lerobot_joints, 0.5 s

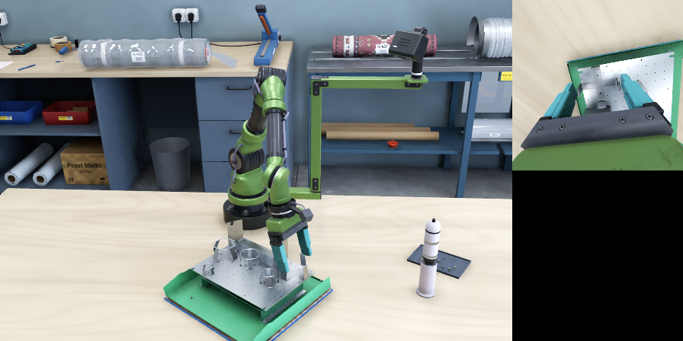R joints -48 23 -35 108 19 52 106, 404 174 119, 15 22 -96, 82 -57 0, 82. Camera 1553 246 907, -90 -13 -42, -12 99 -4
{"j1.pos": -47.5, "j2.pos": 23.1, "j3.pos": -34.6, "j4.pos": 108.3, "j5.pos": 19.0, "j6.pos": 52.0, "j7.pos": 105.8, "grip.pos": 88}

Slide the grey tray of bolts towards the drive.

{"j1.pos": -48.6, "j2.pos": 20.0, "j3.pos": -35.9, "j4.pos": 106.9, "j5.pos": 14.2, "j6.pos": 56.5, "j7.pos": 106.3, "grip.pos": 88}
